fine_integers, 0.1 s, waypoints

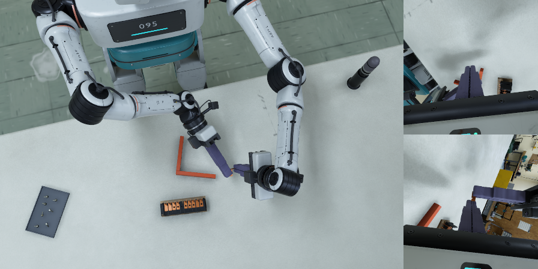R 527 141 96, 81 36 -46, 39 26 88, 0. L 524 179 99, -38 -27 -88, 92 -13 -36, 1. Base. Camera 727 7 1278, -27 7 -96, 22 97 1
52706,14095,9569,11556,19494,11205,0,52395,17899,9941,-21902,-20337,7334,96,0,0,0

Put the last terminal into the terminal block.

52686,14074,9590,11427,19618,11275,0,52361,17906,10008,-21963,-20321,7358,1396,-15,0,0
